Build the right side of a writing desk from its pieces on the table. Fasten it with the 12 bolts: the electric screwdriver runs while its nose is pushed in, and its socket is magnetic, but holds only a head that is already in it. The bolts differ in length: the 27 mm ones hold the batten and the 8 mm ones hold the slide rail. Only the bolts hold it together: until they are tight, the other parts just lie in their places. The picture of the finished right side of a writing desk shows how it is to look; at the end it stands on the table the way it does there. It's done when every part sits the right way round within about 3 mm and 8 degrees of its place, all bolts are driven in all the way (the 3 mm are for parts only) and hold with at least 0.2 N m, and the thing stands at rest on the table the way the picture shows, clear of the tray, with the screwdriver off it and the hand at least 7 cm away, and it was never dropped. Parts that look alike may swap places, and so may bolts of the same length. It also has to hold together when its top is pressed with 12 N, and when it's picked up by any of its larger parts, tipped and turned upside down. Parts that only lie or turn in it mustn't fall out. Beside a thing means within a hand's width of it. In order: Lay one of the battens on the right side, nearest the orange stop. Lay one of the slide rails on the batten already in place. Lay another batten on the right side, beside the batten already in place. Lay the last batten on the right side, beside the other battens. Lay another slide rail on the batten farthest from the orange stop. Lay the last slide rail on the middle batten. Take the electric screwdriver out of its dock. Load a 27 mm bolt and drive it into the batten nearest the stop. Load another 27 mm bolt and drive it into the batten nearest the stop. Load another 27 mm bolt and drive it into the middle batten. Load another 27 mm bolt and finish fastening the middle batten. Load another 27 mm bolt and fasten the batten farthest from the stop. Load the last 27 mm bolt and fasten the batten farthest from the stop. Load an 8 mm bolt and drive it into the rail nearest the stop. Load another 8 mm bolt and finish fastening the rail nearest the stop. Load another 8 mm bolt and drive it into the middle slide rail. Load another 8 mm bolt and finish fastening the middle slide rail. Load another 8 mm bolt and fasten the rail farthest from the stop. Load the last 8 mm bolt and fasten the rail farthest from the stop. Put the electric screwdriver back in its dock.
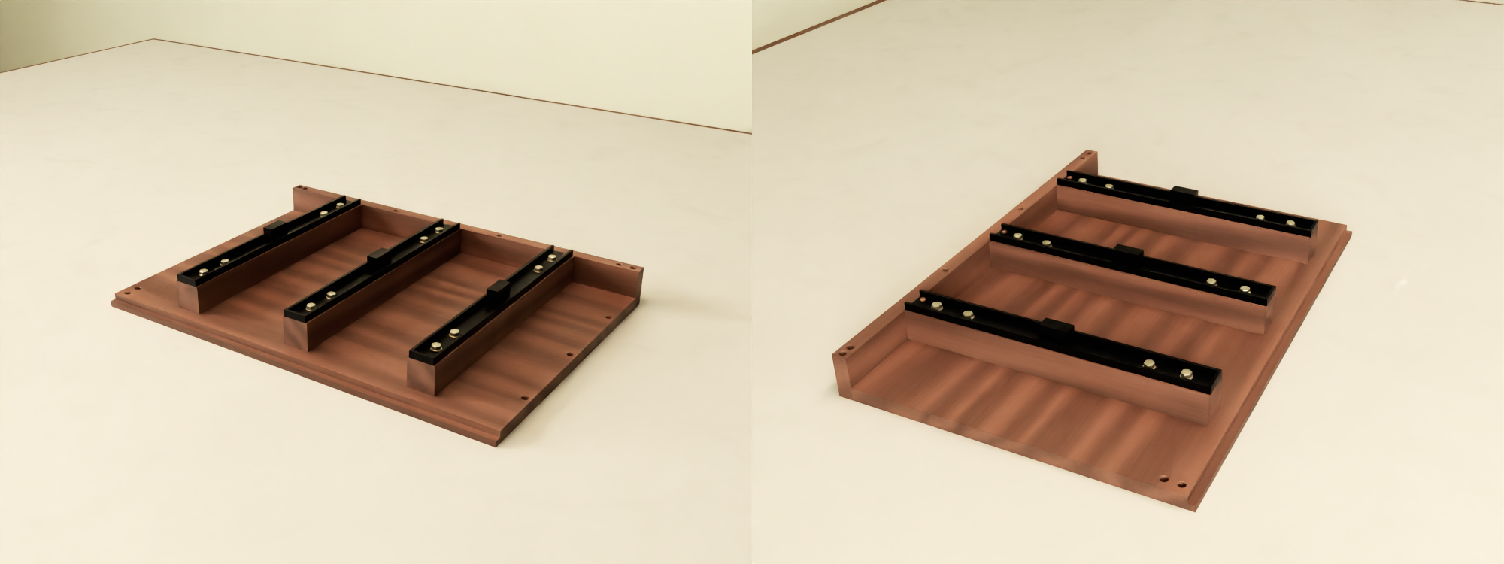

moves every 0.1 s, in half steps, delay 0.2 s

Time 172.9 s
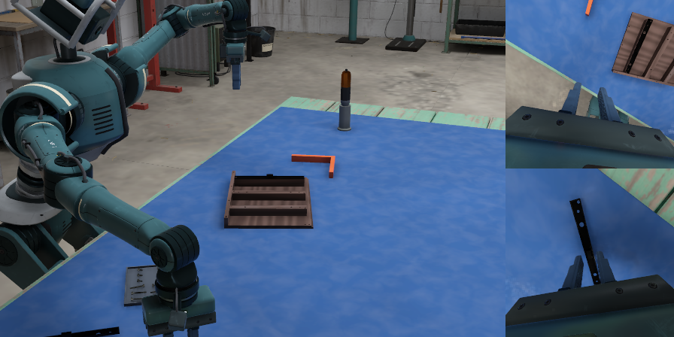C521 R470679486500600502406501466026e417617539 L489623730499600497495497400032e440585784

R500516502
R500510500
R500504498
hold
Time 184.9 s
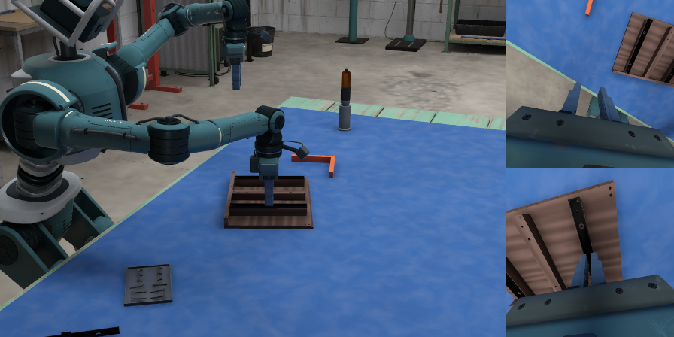C521 R510675640498600500498500400007e457614588 L489623730499600497495497400032e440584784

R500506500
R500506500
R500504500
hold
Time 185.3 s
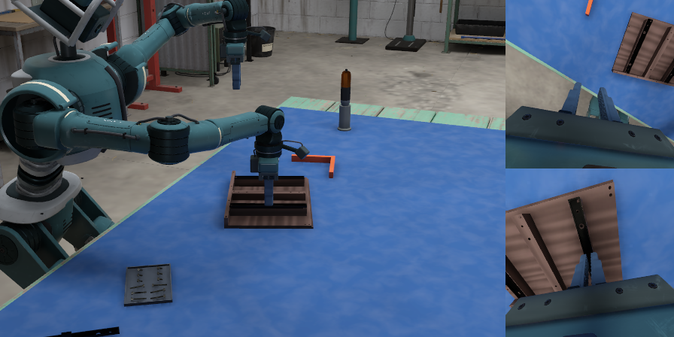C521 R510675640498600500497500400007e457614588 L489623730499600497495497400032e440584784

hold
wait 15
R500504500498500500525
hold
R500502500
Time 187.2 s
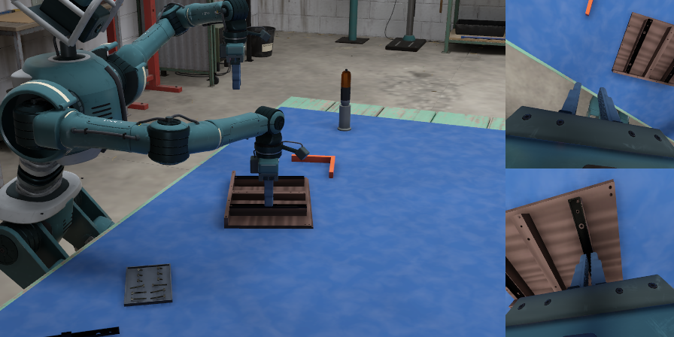C521 R510675640498600500498500400007e457615588 L489623730499600497495497400032e440584784

hold
hold
hold
hold
